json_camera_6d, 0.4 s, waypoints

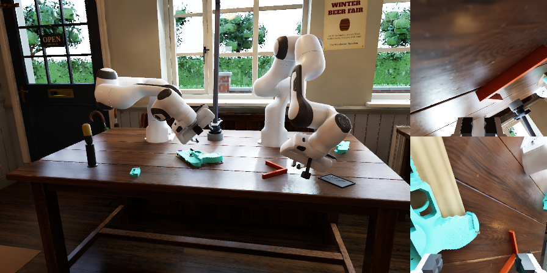R -8 -10 1348, 59 61 53, 74 -67 -7, 74. L 375 118 1165, -33 59 74, -91 -40 -8, 11. Camera 474, -2 -97 -25
{"right": {"position": [-0.008, -0.010, 1.348], "rotation": [-0.309, -0.436, 0.845, 0.743, -0.665, -0.071], "gripper": 0.074}, "left": {"position": [0.375, 0.118, 1.165], "rotation": [-0.246, 0.700, -0.670, -0.913, -0.400, -0.083], "gripper": 0.011}}

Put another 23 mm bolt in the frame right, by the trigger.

{"right": {"position": [-0.008, -0.010, 1.349], "rotation": [-0.309, -0.436, 0.845, 0.743, -0.666, -0.072], "gripper": 0.074}, "left": {"position": [0.457, 0.128, 1.148], "rotation": [0.124, 0.849, -0.514, -0.937, -0.070, -0.342], "gripper": 0.011}}
